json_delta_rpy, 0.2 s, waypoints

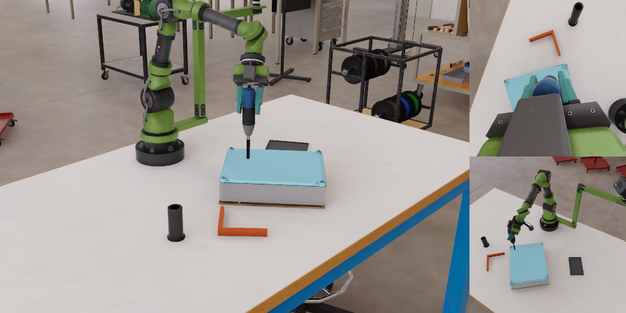R 441 -19 283, 26 -39 -88, -82 -57 0, 41. Camera 1523 -1155 803, -65 65 -39, 71 71 0

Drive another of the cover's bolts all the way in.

{"arm": {"position": {"x": 21.2, "y": 49.5, "z": 0.0}, "rotation": {"roll": 0.2, "pitch": -0.1, "yaw": 0.5}, "grip": 0.01}}
